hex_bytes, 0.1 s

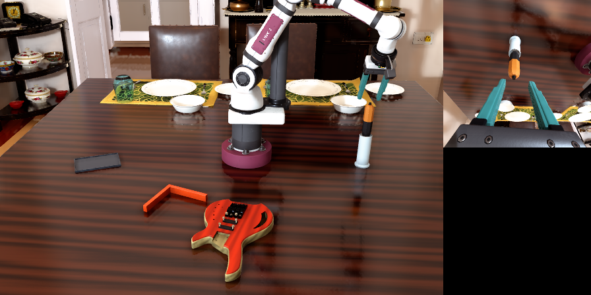R 452 465 1362, -2 92 40, -100 -5 6, 46. Camera 1467, 0 42 91, 100 1 0

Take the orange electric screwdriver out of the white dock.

7F27EF81C8167E77EB6C0
